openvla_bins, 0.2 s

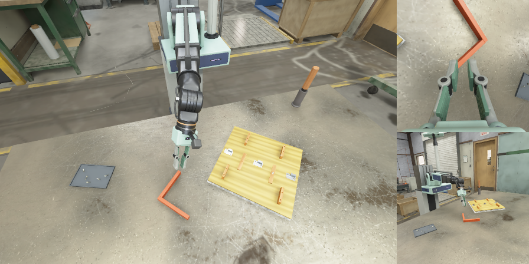R -66 114 638, -18 93 32, -87 1 -50, 15. Base. Camera 670, -1 -64 -77

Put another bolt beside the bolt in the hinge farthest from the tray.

91 128 130 109 142 133 40 128 128 128
